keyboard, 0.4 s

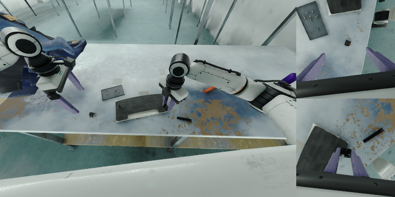R 104 460 284, 0 100 0, 55 0 -84, 32. L -336 384 277, 0 100 0, 22 0 -98, 128. Base. Head -6 54. Camera 531, 0 81 59, 100 0 0

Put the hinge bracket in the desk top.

R> a89 f1 w8 e7 x10
